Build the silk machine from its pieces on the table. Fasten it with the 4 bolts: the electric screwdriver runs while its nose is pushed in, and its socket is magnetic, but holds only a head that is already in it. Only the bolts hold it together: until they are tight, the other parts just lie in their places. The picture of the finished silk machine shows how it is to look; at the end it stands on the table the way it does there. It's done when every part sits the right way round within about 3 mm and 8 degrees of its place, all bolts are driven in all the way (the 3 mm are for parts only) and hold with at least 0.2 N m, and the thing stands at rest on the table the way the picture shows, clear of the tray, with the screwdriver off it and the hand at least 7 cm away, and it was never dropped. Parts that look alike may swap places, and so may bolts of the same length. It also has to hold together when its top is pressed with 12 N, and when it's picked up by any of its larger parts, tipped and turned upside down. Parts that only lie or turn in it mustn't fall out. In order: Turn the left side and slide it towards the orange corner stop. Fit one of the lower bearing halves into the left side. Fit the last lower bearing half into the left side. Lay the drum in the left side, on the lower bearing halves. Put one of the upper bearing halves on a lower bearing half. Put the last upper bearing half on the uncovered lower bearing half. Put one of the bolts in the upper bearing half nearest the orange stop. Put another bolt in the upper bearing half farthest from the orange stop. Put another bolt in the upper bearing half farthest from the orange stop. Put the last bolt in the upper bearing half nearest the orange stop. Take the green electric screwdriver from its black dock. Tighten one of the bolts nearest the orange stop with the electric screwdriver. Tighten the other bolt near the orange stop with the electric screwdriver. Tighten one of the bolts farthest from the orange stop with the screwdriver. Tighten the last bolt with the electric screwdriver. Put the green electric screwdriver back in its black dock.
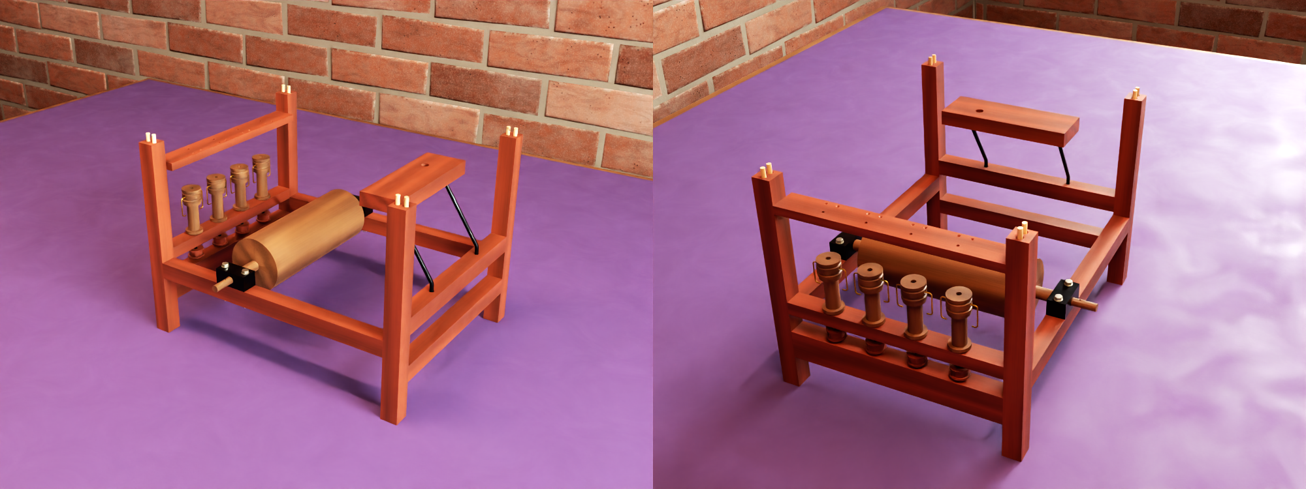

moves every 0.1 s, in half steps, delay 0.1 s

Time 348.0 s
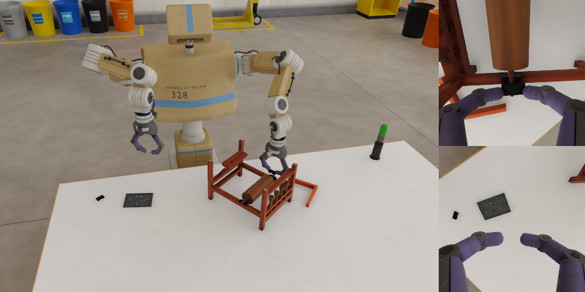C534 R437686514500600501595500468020t500481630i500518631e395608548 L559721530498600503424497565024t500522631i500482630e569621577

Lt500491495i500512494
hold
L499498502
L502508501502502501500
L504518501503502503500
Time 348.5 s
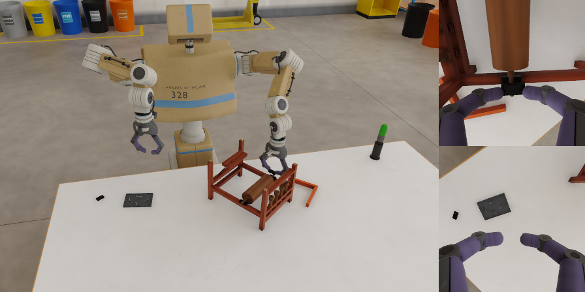C534 R437686514500600501595500468020t500481630i500518631e395608548 L559721530498600503424496565024t500522630i500481631e569621577

L504516501
L501510502
L499504504500500500500
L499500502
hold
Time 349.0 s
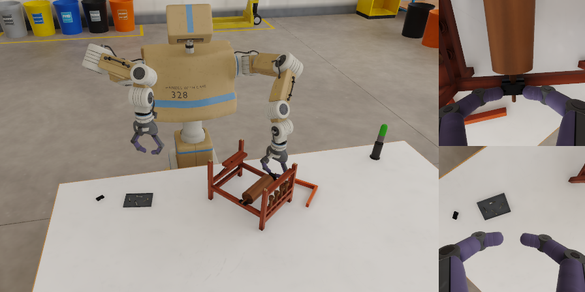C534 R437686514500600501595500468020t500481630i500518631e395608548 L559725529496600504424494565024t500522630i500481631e569625575

L499498502
L499498502
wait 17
L497498503
hold
hold
hold
hold
hold
hold
hold
hold
hold
hold
hold
hold
hold
Lt500493496i500510495
Lt500497499i500504499
Lt500501500i500499500
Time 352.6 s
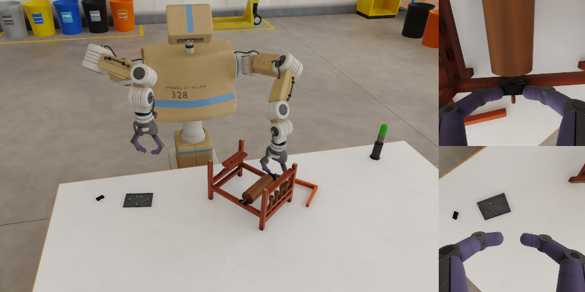C534 R437686514500600501595500468020t500481630i500518631e395608548 L559726529496600504424494565024t500522630i500481631e569625575

Lt500503500i500497500
Lt500506500i500495500
Lt500504500i500494500
hold
hold
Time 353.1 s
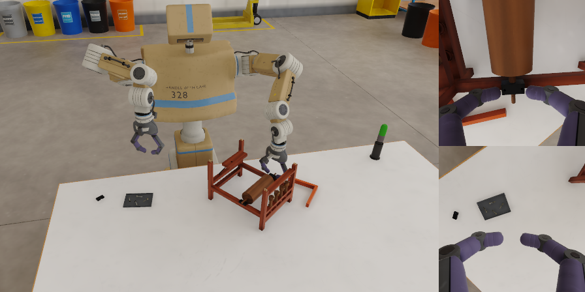C534 R437686514500600501595500468020t500481630i500518631e395608548 L559726529496600504424494565033t500527630i500477631e569625575

Lt500499500
hold
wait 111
R492496502500496500500 L499488502500498500500
R480494504500490500500e493486510 L499472504500496500500
R462506506498482501500 L500460508500488500500
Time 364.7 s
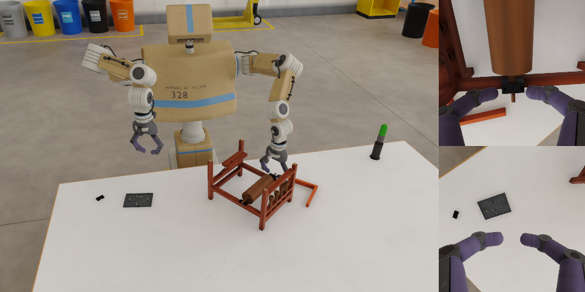C534 R436686513500600502595500470020t500481630i500518631e394607548 L559724529496600504424494565035t500526630i500475631e569624575

R446526507500474500500t500499500i500501500 L499458513501478498500
R435542506500466500500 L497454518501470498500
R429552506500464500500 L496450524499466498500e520482519
R434554508500466500500t500498500i500502500 L497450528499466498500
R436556510500464500500t500499500i500501500 L500448531499464498500e525488522
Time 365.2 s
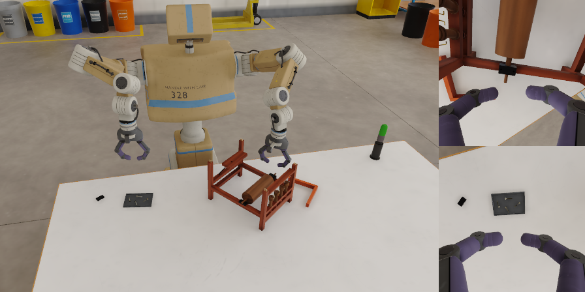C534 R420696514500600501600500497022t500480630i500519631e382609549 L558712533497600503410496544035t500526630i500475631e573618580

R436556508500464500500t500497500i500503500e450538500 L500442535501466498500
R434558508498464501500t500499500i500501500 L500436544501466498500
R436558508498466501500t500496500i500504500e453546503 L498430551499470498500
R438558507500466500500t500499500i500501500e453556503 L497424557499474498500
R438560507500464500500t500496500i500504499 L498426561499480498500
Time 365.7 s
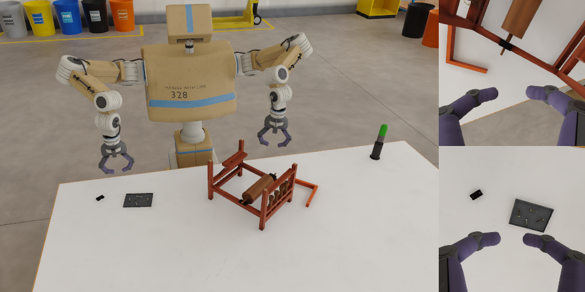C534 R402713516500600501595500531029t500477630i500522631e367620550 L558695544498600501401498515035t500526630i500475631e581610590

R436562510498464501500t500499500i500500499e457554510 L499430563499486498500
R438562509498464501500t500496500i500504500e458560512 L500456552e507470540
R438562509498464501500 L500492535502498499500
R443562506498464501500e472546512 L501508516
R450562506498466501500i500502500e476550511 L500506506
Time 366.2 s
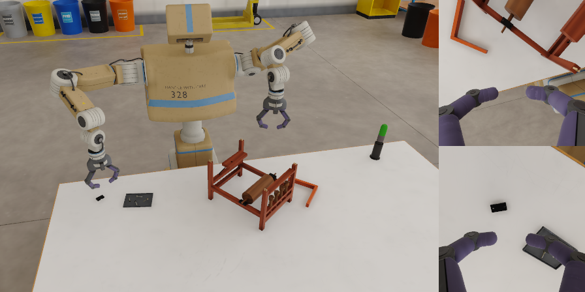C534 R385730517500600501580499561037t500473630i500526631e356634553 L558685556499600499400499506035t500526630i500475631e585603603

R464554506498474501500e486546508 Le497504497
R479546506498482501500
R495524504498492501500
R501504502
hold
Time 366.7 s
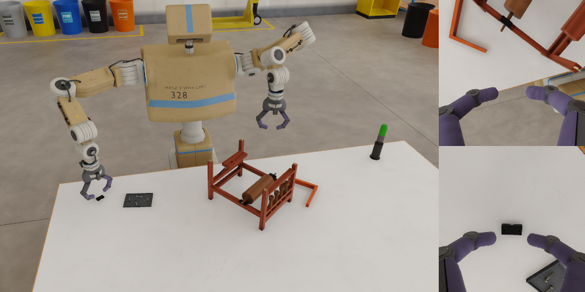C534 R379742518500600500568500574039t500472630i500527631e352644555 L558686557499600500400499506035t500526630i500475631e585603603

hold
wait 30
R501502502
R501512502
R499518502
R499516502
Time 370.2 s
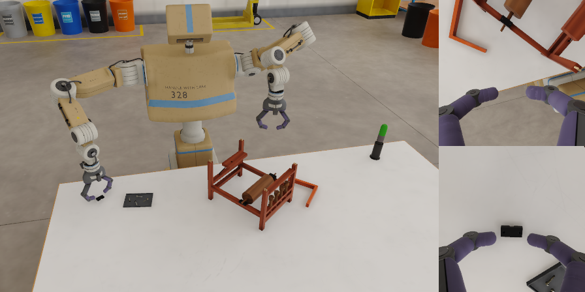C534 R379745518500600500568500574039t500472630i500527631e352645555 L558686557499600500400499506035t500526630i500475631e585603603

R501512504
R503508503
R501504502
hold
R501498502
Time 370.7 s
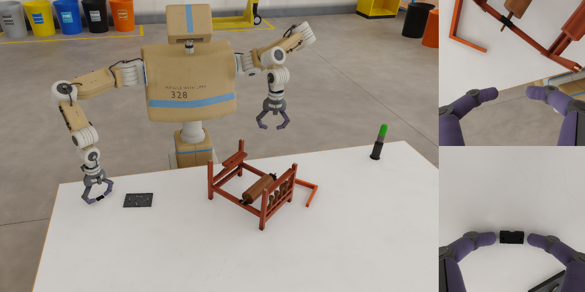C534 R378748518500600500568500573039t500472630i500527631e353647554 L558686557499600500400499506035t500526630i500475631e585603603

Rt500505500i500496500
Rt500506500i500489500
hold
Rt500503500i500495500
Rt500500499i500497498
Rt500505497i500491495
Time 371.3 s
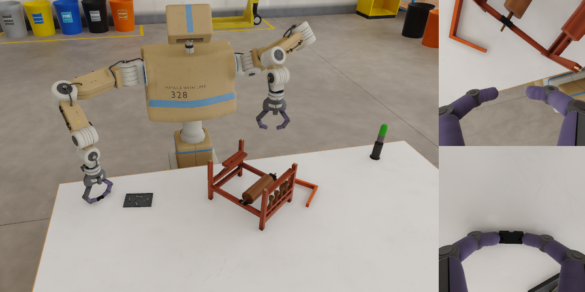C534 R379748518500600500568500573028t500477630i500521631e353647554 L558686557499600500400499506035t500526630i500475631e585603603

Rt500508495i500485491
Rt500509496
Rt500510496i500484493
R501496502
hold
R501494502
R501492502
R501484504
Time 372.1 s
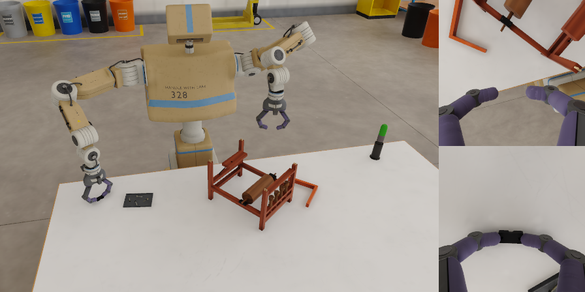C534 R378747518500600500568500573025t500477630i500519630e353647554 L558686557499600500400499506035t500526630i500475631e585603603

R501476504t500511495
R502470501
R502466501
R502474501
hold
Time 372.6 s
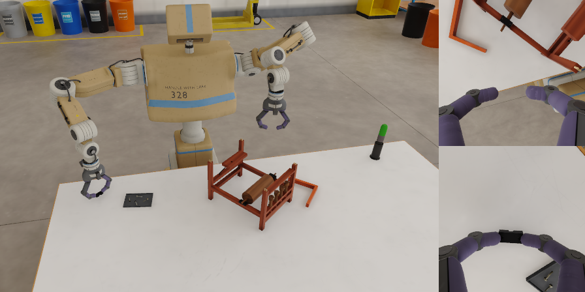C534 R379741518500600500568500573025t500477630i500519630e351644556 L558686557499600500400499506035t500526630i500475631e585603603

hold
hold
hold
hold
hold
hold
hold
hold
Rt500511494
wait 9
Ri500485493
hold
hold
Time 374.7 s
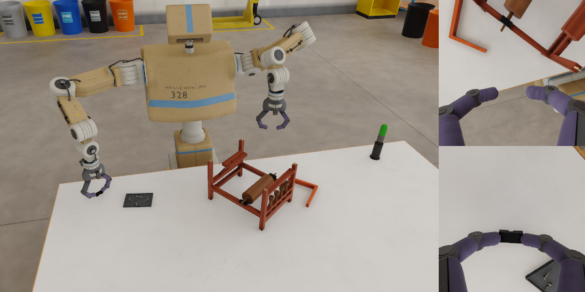C534 R379741518500600500568500573025t500477630i500519631e351644556 L558686557499600500400499506035t500526630i500475631e585603603

hold
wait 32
R505488503500496500500
R511476501500490500500
R524462497500480500500
R536452494500472500500
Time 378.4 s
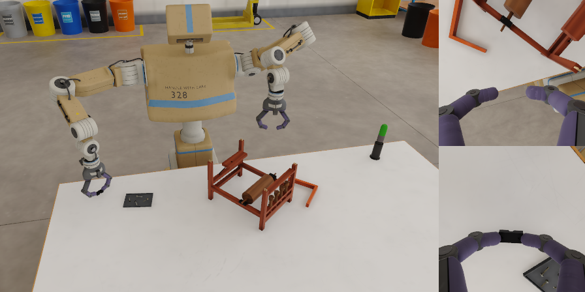C534 R380739518500600500565500576025t500478630i500519631e351643556 L558686557499600500400499506035t500526630i500475631e585603603

R545448491500466500500
R552450492500464500500
R554452491500464500500
R556452491498462501500 L501498504
R557452490498462499500
